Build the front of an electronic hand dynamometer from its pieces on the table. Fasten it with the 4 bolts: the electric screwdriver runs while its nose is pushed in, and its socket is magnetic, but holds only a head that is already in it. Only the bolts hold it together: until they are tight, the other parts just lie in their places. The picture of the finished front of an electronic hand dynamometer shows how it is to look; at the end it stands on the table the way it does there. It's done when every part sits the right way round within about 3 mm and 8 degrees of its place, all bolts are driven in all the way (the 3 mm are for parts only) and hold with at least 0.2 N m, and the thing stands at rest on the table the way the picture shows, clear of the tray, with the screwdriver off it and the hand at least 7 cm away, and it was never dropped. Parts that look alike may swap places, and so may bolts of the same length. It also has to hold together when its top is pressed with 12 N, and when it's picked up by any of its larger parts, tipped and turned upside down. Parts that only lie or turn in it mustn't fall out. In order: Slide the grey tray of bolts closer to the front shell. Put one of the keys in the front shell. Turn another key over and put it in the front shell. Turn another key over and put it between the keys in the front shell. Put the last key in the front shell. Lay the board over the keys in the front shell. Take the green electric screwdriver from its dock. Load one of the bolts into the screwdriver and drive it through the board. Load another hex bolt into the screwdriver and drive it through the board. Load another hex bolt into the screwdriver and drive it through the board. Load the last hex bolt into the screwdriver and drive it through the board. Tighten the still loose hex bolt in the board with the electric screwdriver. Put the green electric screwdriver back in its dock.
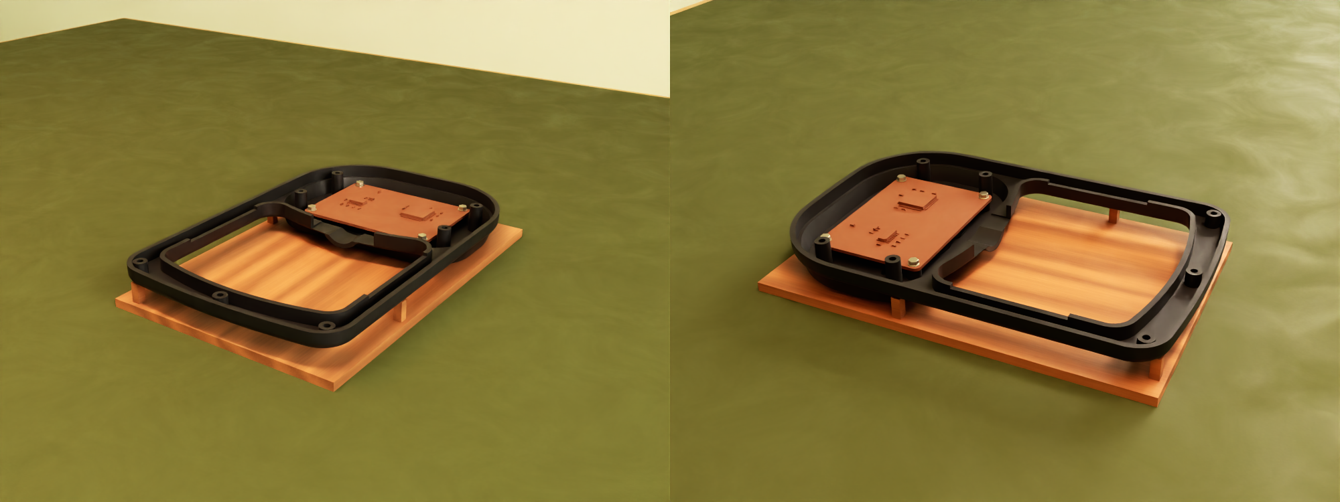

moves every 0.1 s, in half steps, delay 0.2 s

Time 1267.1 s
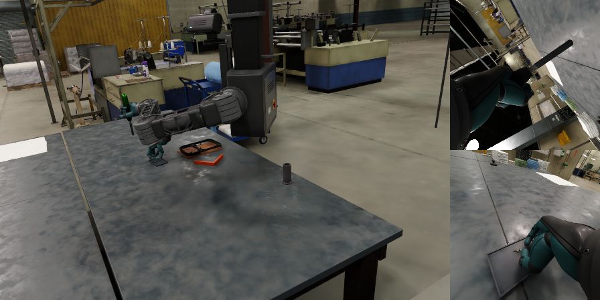C521 R382695720492594467403500523002t517535607i518560608m506543574r490540566e499635734 L353609674402508479520497402000t535436603i520462567m505463567r491466561e419602572

R500508502
hold
R500504502
R498504500
R498506500
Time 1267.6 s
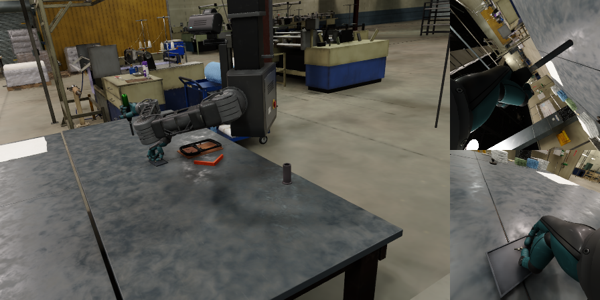C521 R382697719492594467403500523002t517535607i518560608m506543574r490540566e499636733 L353609674402508479520497402000t535436603i520462567m505463567r491466561e419602572

R500500500 Lr499493493
Rt500499500
hold
hold
hold
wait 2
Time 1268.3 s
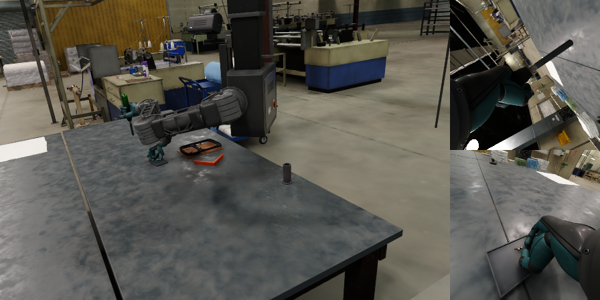C521 R382698720492594467403500523002t517534606i518560608m506543574r490540566e499636733 L353609674402508479520497402000t535436603i520462567m505463567r491466561e419602572

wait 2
Ri499500499
hold
R500504498
hold
R502504498i500500501
Rt500504501i500496501
hold
Ri501495500
Rt500502500i501495500
Ri501495500
Rt500501500
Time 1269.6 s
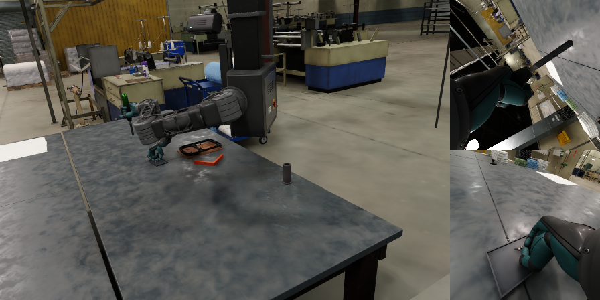C521 R382698719492594467403500523000t518538606i518556608m506543574r490540566e499636733 L353609674402508479520497402000t535436603i520462567m505463567r491466561e419602572

Rt500503500
Rt500500499i500499499
Rt500501499i500497498m500500498r500500498
Rm500500497r500500497
Rt500502499m500500497r500500497
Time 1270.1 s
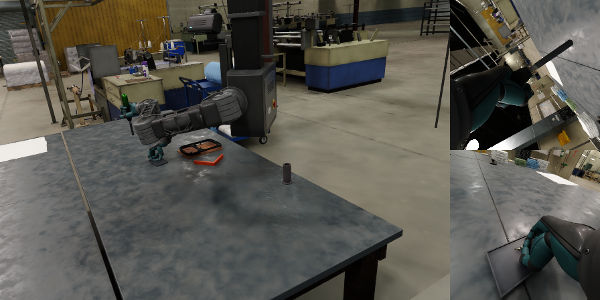C521 R382698719492594467403500523000t518539606i519552608m506543574r490540566e499636733 L353609674402508479520497402000t535436603i520462567m505463567r491466561e419602572

Rm500500497r500500497
Rm500500497r500501498
Rm500500497r500501498
hold
hold
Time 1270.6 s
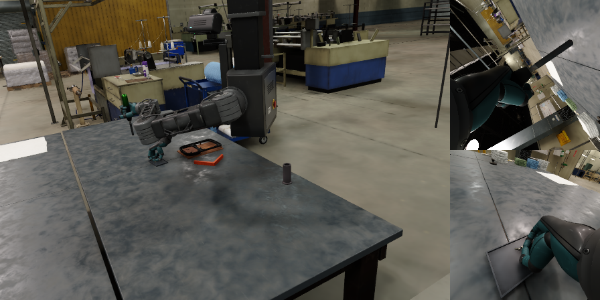C521 R382698719492594467403500523000t518539606i519552608m506544569r490541561e499636733 L353609674402508479520497402000t535436603i520462567m505463567r491466561e419602572

R502500500t500503499i501497498m500500499r500501499
R502494498m500501498r500501498
R500486498 Lr499493493
R498480500i500496498
R498484502m500500499
hold
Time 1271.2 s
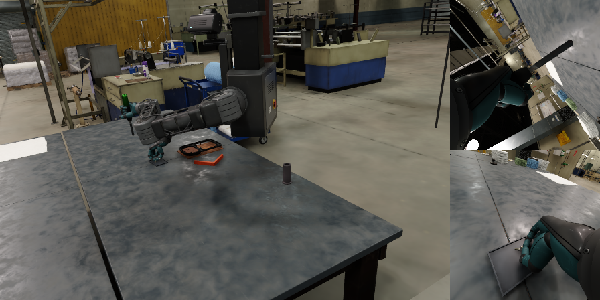C521 R383696719492594467403500523000t518539606i520552608m506545566r490542559e499636733 L353609674402508479520497402000t535436603i520462567m505463567r490466561e419602572

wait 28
Li502491490
hold
hold
hold
hold
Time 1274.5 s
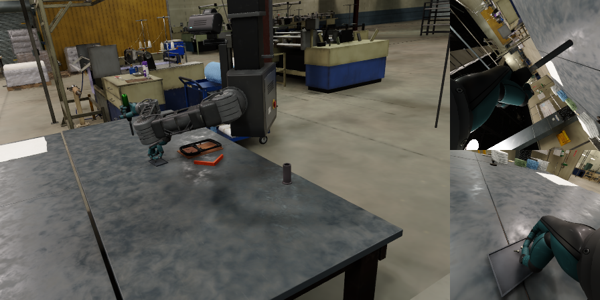C521 R383695719492594467403500523000t518539606i519551608m506544565r490542558e500635734 L353609674402508479520497402000t535436603i520462567m506463567r491466561e419602572

hold
Li501491489r500492494
hold
hold
hold
hold
Li501491489
Lr499493493
hold
hold
hold
Li500491489
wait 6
Li501491489
hold
hold
hold
hold
hold
Li502491489
hold
R500490500
R500468500
R500450496 L500500498
R503444486 L500502496502500498500
R505454474500502500500 L505512486508500494500
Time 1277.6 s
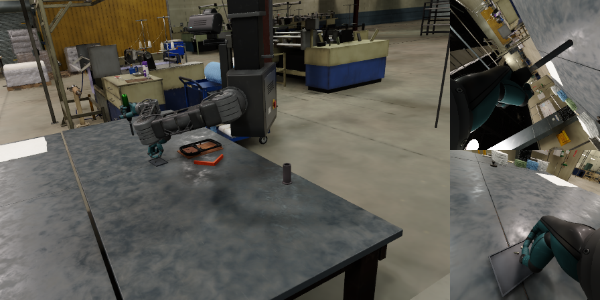C521 R383691719492594467403500523000t518539606i519551608m506544565r490542558e500635735 L353609674402508479520497402000t535436603i520462567m505463567r491466561e419602572

R509470470 L509524468514498491500
R516484463500504500500 L514538451521498487500i501491490
R521492447500506500500 L517546439529498483500
R525494433500506498500 L519554431533496482500
R528492425498506498500 L520558425533496480500
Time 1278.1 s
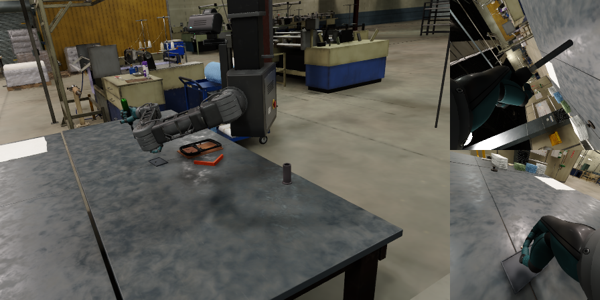C521 R385682712491594467403500526000t518539606i519551608m506544565r490542558e503634737 L355615667404518480521507403000t535436603i520462567m505463567r491466561e420606565

R527490427500506500500 L520560425533496480500e528536421
R527490429500506500500 L519558427533496482500
R525490429500506500500 L519558427533496482500i500491489
R525490429500506500500 L517560427533496480500
R525488427500506500500e499516482 L518560425533496480500e542522424
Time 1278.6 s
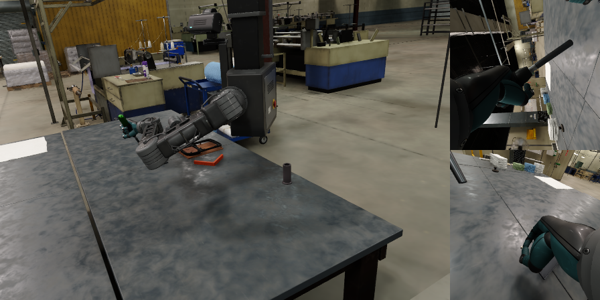C521 R392680695490594468405500531000t518539606i519551608m506544565r490542558e506639734 L360630649408537485527529408000t535436603i520462567m505463567r491466561e427617545

R525486429500506500500 L518558425533496482500
R525486429500506500500 L520556425533496482500
R527488429500506500500 L522558423533496480500
R527490429500506500500 L522560423533498480500i501491489
R525492429500506498500 L519560427533498482500e551496438
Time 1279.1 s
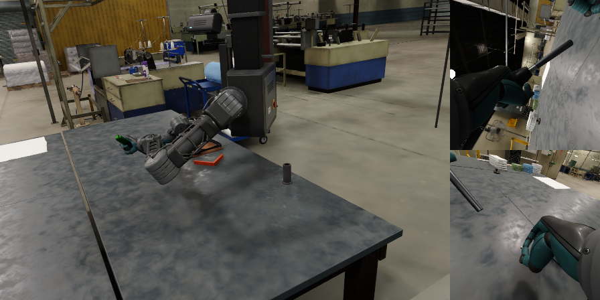C521 R399676674487594468407500537000t518539606i519551608m506544565r490542558e506644729 L366648628418557498537552423000t535436603i520462567m505463567r491466561e439623525

R525492427500506498500 L517560427533496482500
R527490429500506500500 L519558427533496480500
R527490431500506500500 L519558427533496480500
R525490433500506500500e486512463 L517556431531496481500
R519492443 L513548441527498485500
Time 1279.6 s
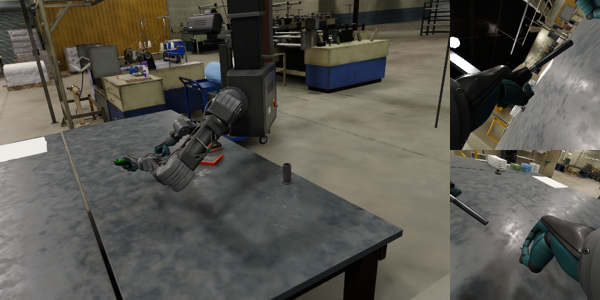C521 R406674656486594469409500542000t518539606i519551608m506544565r490542558e504649719 L372664609429568515550564442000t535436603i520462567m505463567r491466561e453622509

R512494459500502500500 L508534456519498489500i502491489
R509496476500502500500 L505520474510498492500
R504498490 L502508490
hold
hold
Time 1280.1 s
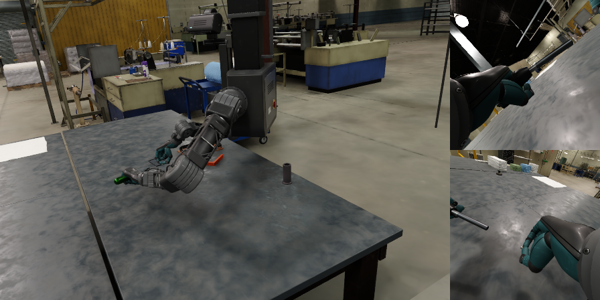C521 R410672644484594470411500545000t518539606i519551608m506544565r490542558e502652712 L375674598435572526557568455000t535436603i520462567m505463567r491466561e462621501

hold
hold
hold
hold
hold
Li501491490
hold
hold
hold
hold
hold
hold
hold
Li500491489
hold
hold
hold
hold
Li501491489
hold
hold
hold
hold
hold
Li502491489
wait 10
Li501491490
hold
hold
hold
hold
hold
Lm500490493
hold
Li500491489
hold
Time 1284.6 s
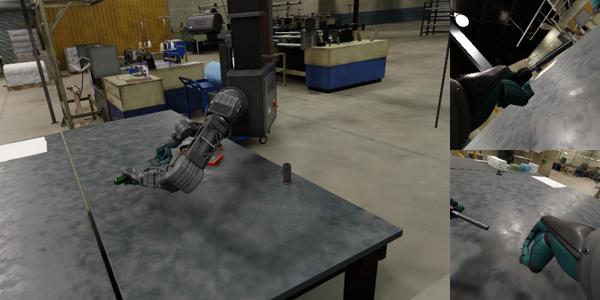C521 R410672645485594470411500545000t518539606i519551608m506544565r490542558e502652711 L375674598435572526557568455000t535436603i520462568m506463567r491466561e462621501

hold
Li501491489
hold
Lm499491492
hold
hold
hold
hold
Lm500490492
hold
Li502491489
hold
hold
Lm501491492
hold
hold
Lr499492494
hold
Li501491489
Lm499490492
hold
hold
hold
hold
hold
Li501491489
hold
Lr499493493
hold
hold
hold
Lm500490492
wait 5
Lm501490492r500493493
hold
hold
hold
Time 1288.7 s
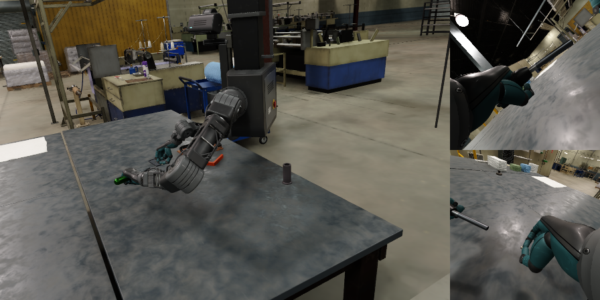C521 R410672645485594470411500545000t518539606i519551608m506544565r490542558e502652711 L375674598435572526557568455000t535436603i520462567m506463567r490466561e462621501

hold
hold
Lm499490492
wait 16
Lr499492494
hold
hold
hold
hold
R500500500502502502500 L504500504
R500500500504502508500 L511502519e494506508
R500500498507502514500 L520506533
R502500500509502516500 L526508541502500500500r499493493
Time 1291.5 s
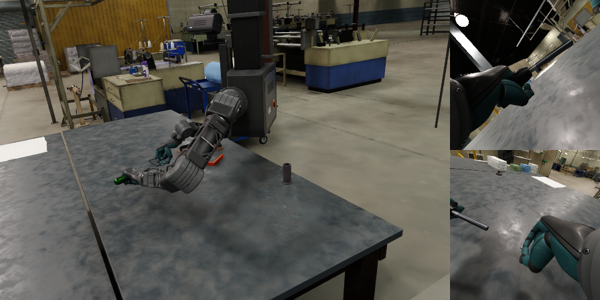C521 R410672645484594470411500545000t518539606i519551608m506544565r490542558e502652711 L375674598435572526557568455000t535436603i520462567m505463567r490466561e462621501

R502500500509504518500 L528508543
R502500498509504520500 L528508543i500491490m501491492
R502500498509502518500 L526508539500500498500
R502500498507502514500 L522506533
R500500500506502510500 L513502523e493510512
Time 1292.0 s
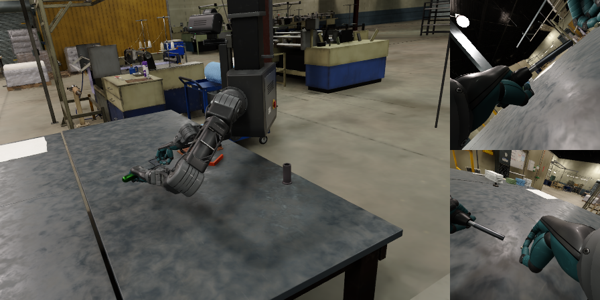C521 R410672645469592478414483547000t518539606i519551608m506544565r490542558e505653711 L382676608435571526557569455000t535436603i520462567m506463567r490466561e461627506

L506500510
Li501491489
Lm500490492
hold
hold
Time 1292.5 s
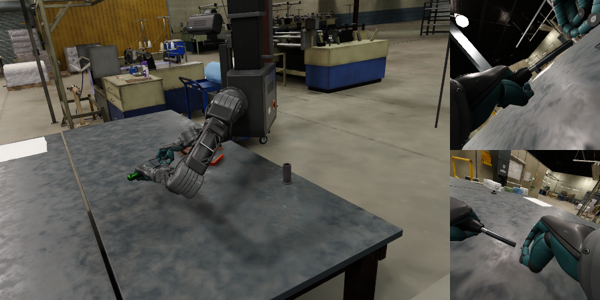C521 R410672645462591482416474547000t518539606i519551608m506544565r490542558e506654711 L385677613435572527558569455000t535436603i519462567m506463567r490466561e460630509

hold
Rt499503499 Li502491489m499491492
Lr500493493
hold
hold
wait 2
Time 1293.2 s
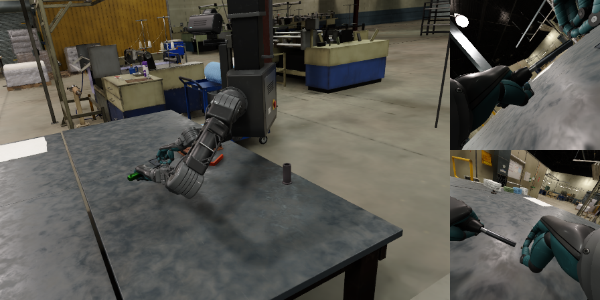C521 R410672645462591482416474547000t517539606i519551608m506544565r490542558e506654711 L385677613435572527558569455000t535436603i520462567m505463567r491466561e460630509

hold
hold
hold
Lm500490492
Li501491490
hold
hold
hold
Rt501503498
hold
Rt501503499
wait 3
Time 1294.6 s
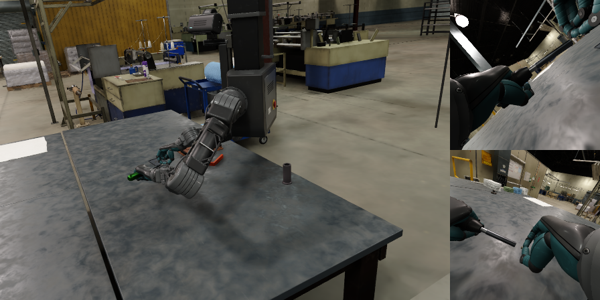C521 R410672645462591482416474547000t517539606i519551608m506544565r490542558e506654711 L385677613435572527558569455000t535436603i520462567m505463567r491466561e460630509

hold
hold
Lr499492494
Li500491489
hold
hold
hold
Li501491489
Lr499493493
hold
hold
Lm501490492
Li502491489
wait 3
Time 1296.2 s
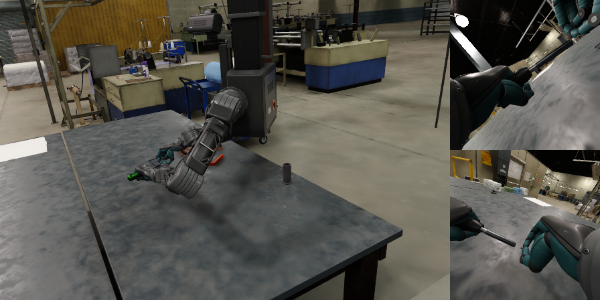C521 R410672645462591482416474547000t517539606i519551608m506544565r490542558e506654711 L385677613435572527558569455000t535436603i520462567m506463567r490466561e460630509

hold
Lm499490492
hold
hold
Lr500493493
hold
hold
hold
Li501491489
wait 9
Li500491490
hold
hold
hold
hold
Li501491489
Lm501490492
hold
hold
hold
Li502491489r499492494
Lm500490492
hold
Lm499490492
hold
hold
hold
hold
Lr499493493
Li501491490
Rt501503499
hold
hold
hold
hold
hold
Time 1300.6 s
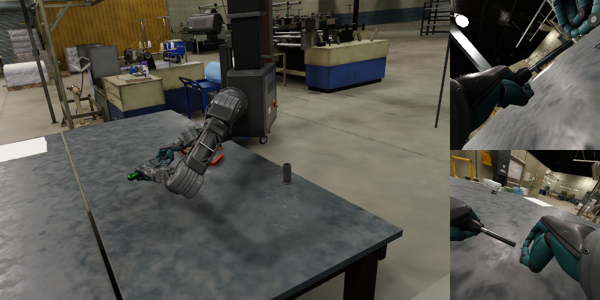C521 R410672645462591482416474547000t517539606i519551608m506544565r490542558e506654711 L385677613435572527558569455000t535436603i520462567m505463567r490466561e460630509

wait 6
Li500491489
Lm500490492r500493493
hold
hold
Li501491489
hold
hold
hold
hold
hold
Li502491489
hold
Lm501490492
hold
hold
hold
hold
Lm499490492
Li501491489
hold
hold
hold
hold
Lr499492494
hold
hold
hold
Lr499493493
Li500491489
hold
hold
hold
Li501491489
hold
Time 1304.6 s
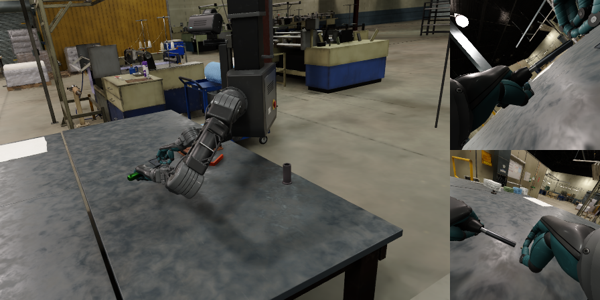C521 R410672645462591482416474547000t517539606i519551608m506544565r490542558e506654711 L385677613435572527558569455000t535436603i520462567m505463567r490466561e460630509

hold
hold
hold
Li502491489
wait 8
Lr500493493
hold
Rt501503498
Li501491489
hold
hold
hold
hold
hold
hold
Lm501491492
hold
hold
hold
Li500491490
Lm499490492
hold
hold
hold
hold
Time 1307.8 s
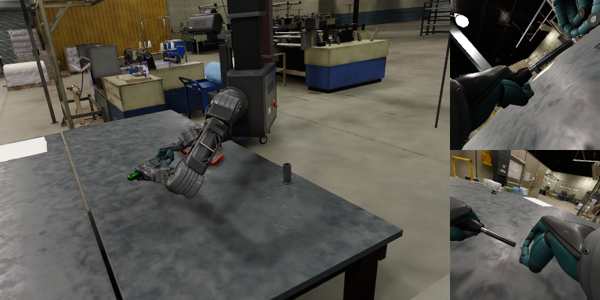C521 R410672645462591482416474547000t518539606i519551608m506544565r490542558e506654711 L385677613435572527558569455000t535436603i520462567m505463567r491466561e460630509

Li501491489r499492494
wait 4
Li502491489
hold
hold
hold
Rt501504498r500500499
R498500496498500498500i501496497m500500499 Lr499493493
R498498494m500500498r500501498
R496498494496500496500
R496498492496500496500
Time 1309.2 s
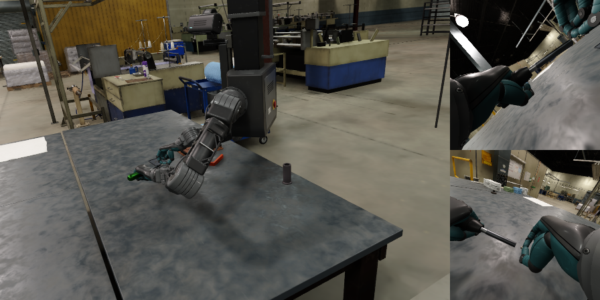C521 R410672645462591482416475547000t518539606i519551608m506544565r490542558e506654711 L385677613435572527558569455000t535436603i520462567m505463567r490466561e460630509

R496496492496500496500
R496496494m500501499
R496498496498500498500
R496500496 Li501491490
R496500498 Lm501490492
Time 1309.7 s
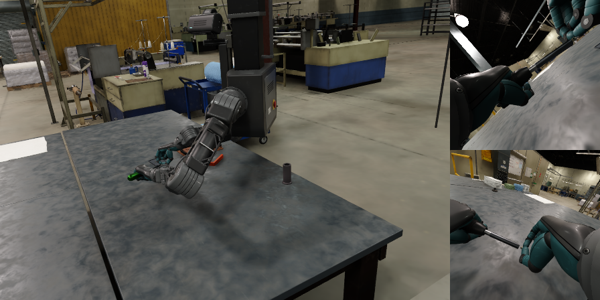C521 R409671643465591479415479548000t518539606i519551608m507545563r490543556e505654709 L385677613435572527558569455000t535436603i520462567m505463567r490466561e460630509

R496502498
hold
R500502498
R502500498
Lm499490492
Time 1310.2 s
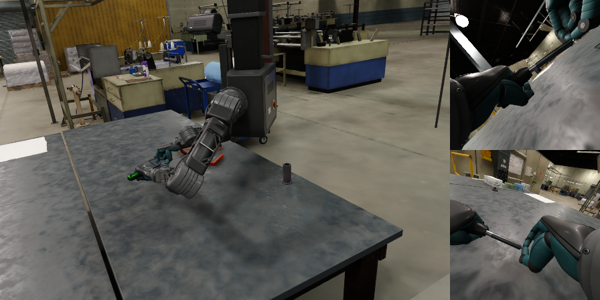C521 R409672642466592479415479548000t518539606i519551608m507545563r490543556e504654709 L385677613435572527558569455000t535436603i520462567m506463567r490466561e460630509

R502498498 Lr500493493
Re496494504
R498498500
Rt500504498
R498500500
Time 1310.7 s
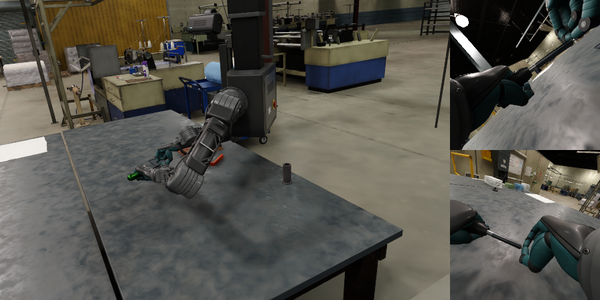C521 R409671642466591479415479548000t518539606i519551608m507545563r490543556e504654709 L385677613435572527558569455000t535436603i520462567m505463567r491466561e460630509

hold
R498500500
R498502500
hold
hold
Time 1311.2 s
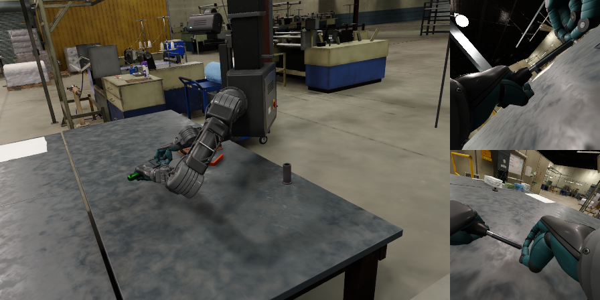C521 R409671642466592479415479548000t518539606i519551608m507545563r490543556e503654709 L385677613436572527558569455000t535436603i520462567m505463567r491466561e460630509

R502500498
hold
R500498498 Li500491489
hold
hold
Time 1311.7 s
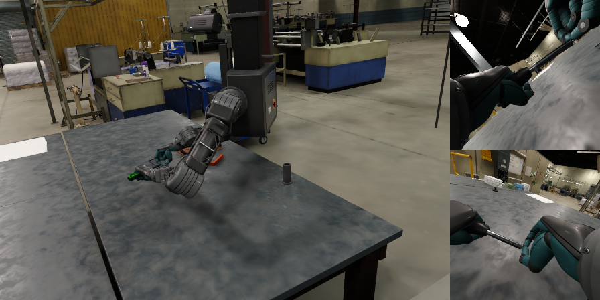C521 R409672641466591479415479548000t518539606i519551608m507545563r490543556e504654709 L385677613435572527558569455000t535436603i520462567m505463567r491466561e460630509

R498500500498500496500 Li501491489
R496500500493498486500
R496500502491498484500
R498498500500500500500
R502500500511502519500
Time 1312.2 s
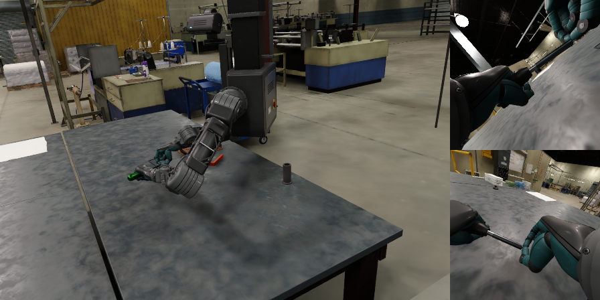C521 R409672641470592476414484548000t518539606i519551608m507545563r490543556e503653708 L385677613436572527558569455000t535436603i520462567m505463567r491466561e460630509

R504500498515504529500 Lr499492494
R502500498511504523500 Lm501490492
R498500500500500502500
R496500500493498486500
R498498500493498486500 Li502491489
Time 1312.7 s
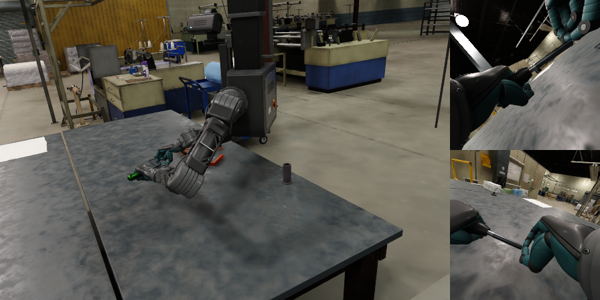C521 R409671641460590482417473548000t518539606i519551608m507545563r490543556e505654708 L385677613436572527558568455000t535436603i520462567m505463567r491466561e460630509

hold
R502500502
Lm499491492
hold
hold
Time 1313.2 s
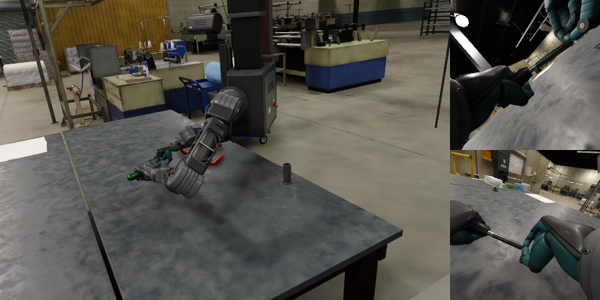C521 R409671641466592479415480548000t518539606i519551608m507545563r490543556e504654708 L385677613436572527558569455000t535436603i520462567m506463567r491466561e460630509

Lr499493493
Li501491489
hold
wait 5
Rt500502499i500498499
Rt500501500i500499500 Lm500490492
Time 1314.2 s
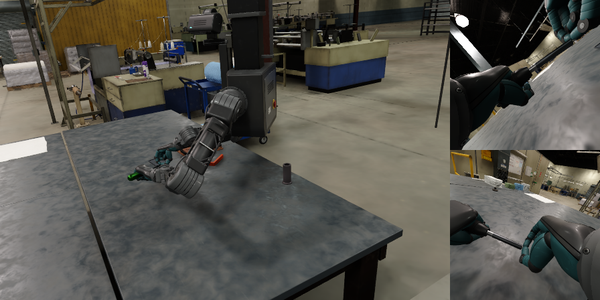C521 R409672641466592479415480548000t518539606i519551608m507545563r490543556e504654708 L385677613435572526558569455000t535436603i520462567m505463567r490466561e460630509

Rt500498500i500502500
Rt500495501i500504500
Rt500495500i500505500
Rt500498500i499506500m500499505r500498504
Rm500498507r500497506
Rm500498507r500498507
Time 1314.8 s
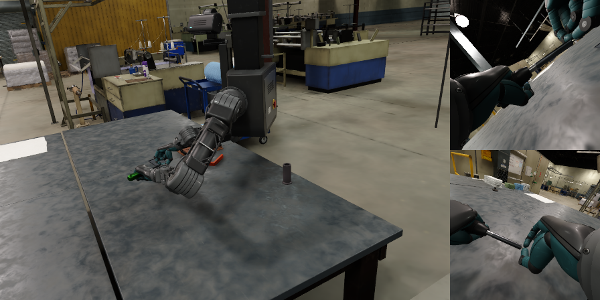C521 R409671642466592479415480548000t518535607i519555608m507545563r490543556e504654708 L385677613435572527558569455000t535436603i520462567m505463567r490466561e460630509

Rm500500506r500499505 Lr500492493
Rm500500505r500500503
Rm500500502r500500502 Li500491490
Rm500500502
hold
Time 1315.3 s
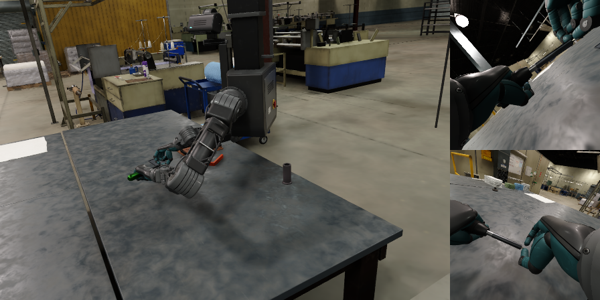C521 R409672642466592479415480548002t518535606i518559608m507543573r490540565e504654708 L385677613435572527558569455000t535436603i520462567m505463567r491466561e460630509

hold
hold
Li501491489
hold
hold
hold
hold
Li502491489
hold
hold
hold
Lr499493493
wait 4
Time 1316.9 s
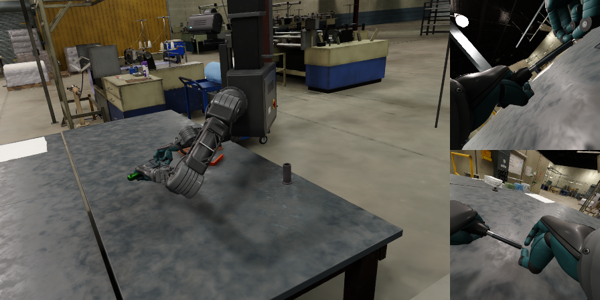C521 R409671642466592479415480548002t518535606i518559608m507543574r490540566e504654708 L385677613435572527558569455000t535436603i520462567m505463567r491466561e460630509

hold
hold
Li501491490
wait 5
Lr499492494
hold
hold
hold
Li500491489
hold
hold
Li501491489
hold
hold
Lr500493493
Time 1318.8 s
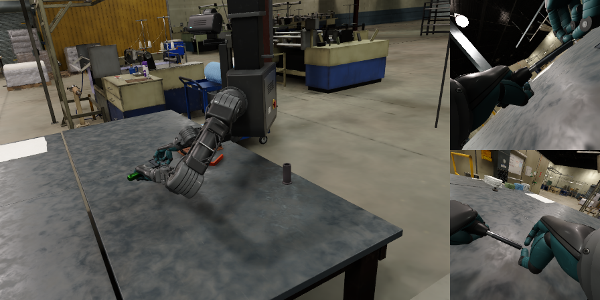C521 R409671642466592479415480548002t518535606i518559608m507543574r490540566e504654708 L385677613435572527558569455000t535436603i520462567m505463567r490466561e460630509

hold
hold
hold
Li502491489
Lr499493493
hold
hold
hold
hold
hold
hold
Li501491489
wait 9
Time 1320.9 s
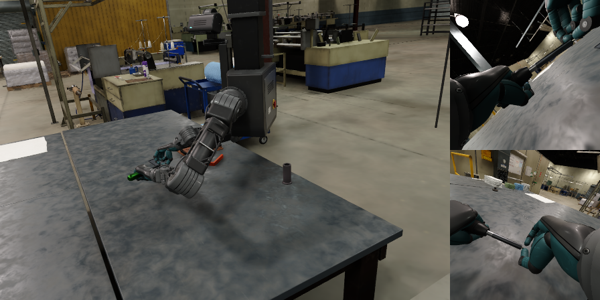C521 R409671642466592479415480548002t518535606i518559608m507543574r490540566e504654708 L385677613435572527558569455000t535436603i520462567m505463567r490466561e460630509

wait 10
Li500491489
hold
hold
Li501491489
hold
hold
hold
Lm501490492
Lr500492493
hold
hold
hold
Li502491489m500491492
hold
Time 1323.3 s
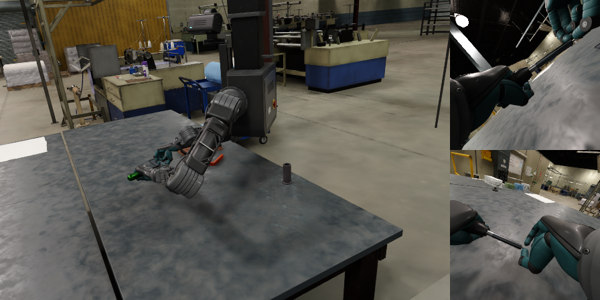C521 R409671642466592479415480548002t518535606i518559608m507543574r490540566e504654708 L385677613435572527558569455000t535436603i520462567m506463567r491466561e460630509

Lm499490492
hold
hold
Li501491489
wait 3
Lr499493493
hold
L498498498
L496496492
L493496484
L491496480
L487496475
